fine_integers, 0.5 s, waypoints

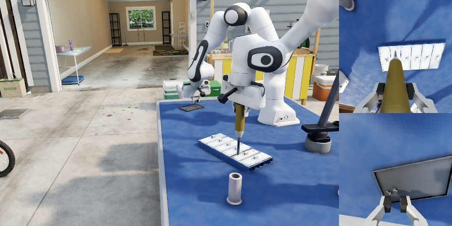R 441 -682 805, 0 1 -100, 95 31 0, 15. L 388 90 984, 1 -1 -100, 44 -90 1, 35. Camera 710 1047 1322, -5 -94 -33, -100 6 -3
44080,-68197,80486,-18432,-25420,-88,1521,38845,9009,98444,30511,7105,129,3460

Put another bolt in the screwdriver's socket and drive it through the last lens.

44092,-68202,80486,-18435,-25423,-94,1521,38752,8936,97534,30511,7085,109,2463
